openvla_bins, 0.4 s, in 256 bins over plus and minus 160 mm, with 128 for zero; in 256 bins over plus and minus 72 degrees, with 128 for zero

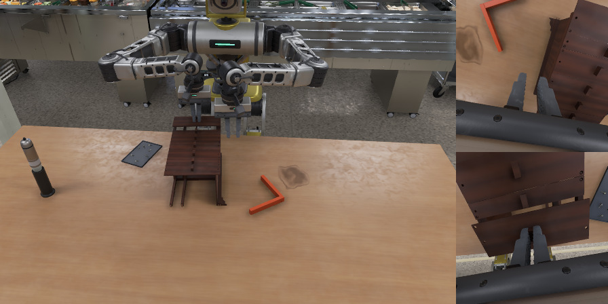R -114 -123 1317, 1 79 61, -100 2 0, 7. L 17 -61 1174, 3 80 60, -100 3 1, 20. Base. Camera 888, -1 -79 -61

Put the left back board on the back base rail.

128 133 131 128 128 128 0 128 128 128 128 128 128 45 128 128 128
